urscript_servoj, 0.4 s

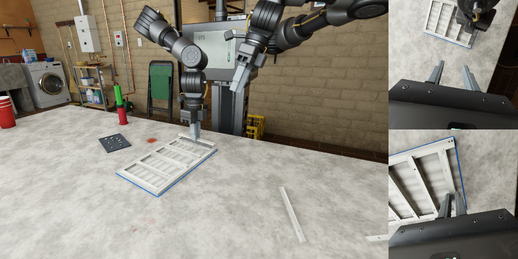R joints 104 -16 -122 83 -56 17 -71, 471 78 48, 0 0 -100, -99 14 0, 11. L joints 114 50 -93 128 -74 9 80, 481 235 249, 28 -28 -92, -96 0 -29, 44. Torso joints 653. Base. Camera 1094 434 388, -79 -46 -40, -49 87 -3
servoj([1.8122, -0.2863, -2.1264, 1.4546, -0.9695, 0.3022, -1.2364]) # right
rq_move(230) # right
servoj([1.9871, 0.8756, -1.6168, 2.2317, -1.2871, 0.1487, 1.3906]) # left
rq_move(154) # left
set_torso([0.653])
set_base([0.000, 0.000, 0.0000])

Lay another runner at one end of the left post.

servoj([1.7815, -0.2661, -2.1076, 1.4602, -0.9970, 0.2686, -1.2556]) # right
rq_move(255) # right
servoj([1.9867, 0.8749, -1.6169, 2.2308, -1.2868, 0.1487, 1.3906]) # left
